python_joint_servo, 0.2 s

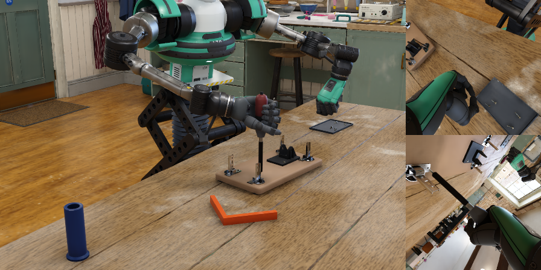R joints 83 58 -92 71 0 32 -18, 710 -286 183, 98 15 -10, -17 96 -23, 0, tips 36 62 103, 20 36 70, 5 35 71, -9 31 68, -21 29 67. L joints 63 44 -57 90 80 -97 -57, 475 222 73, -8 45 -89, 17 89 43, 0, tips 17 -40 106, 19 -54 108, 6 -44 70, -10 -41 62, -21 -39 56. Torso joints 228. Base. Camera 1612 -1290 594, -73 60 -31, 64 77 -1
right.servo_j([1.457, 1.015, -1.610, 1.232, -0.009, 0.556, -0.314])
right.gripper.move(0.000)
right.move_thumb(0.036, 0.062, 0.103)
right.move_index(0.020, 0.036, 0.070)
right.move_middle(0.005, 0.035, 0.071)
right.move_ring(-0.009, 0.031, 0.068)
right.move_little(-0.021, 0.029, 0.067)
left.servo_j([1.103, 0.763, -0.997, 1.568, 1.392, -1.700, -0.987])
left.gripper.move(0.000)
left.move_thumb(0.017, -0.040, 0.106)
left.move_index(0.019, -0.054, 0.108)
left.move_middle(0.006, -0.044, 0.070)
left.move_ring(-0.010, -0.041, 0.062)
left.move_little(-0.021, -0.039, 0.056)
torso.move(0.228)
base.move(0.000, 0.000, 0.000)

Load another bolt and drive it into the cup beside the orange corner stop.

right.servo_j([1.465, 1.016, -1.617, 1.235, -0.014, 0.554, -0.303])
right.move_thumb(0.035, 0.065, 0.102)
right.move_index(0.021, 0.046, 0.059)
right.move_middle(0.005, 0.041, 0.054)
right.move_ring(-0.010, 0.039, 0.046)
right.move_little(-0.021, 0.039, 0.044)
left.servo_j([1.076, 0.788, -0.965, 1.535, 1.477, -1.699, -1.172])
left.move_thumb(0.017, -0.035, 0.106)
left.move_index(0.018, -0.058, 0.108)
left.move_middle(0.006, -0.044, 0.072)
left.move_ring(-0.010, -0.040, 0.064)
left.move_little(-0.021, -0.039, 0.058)
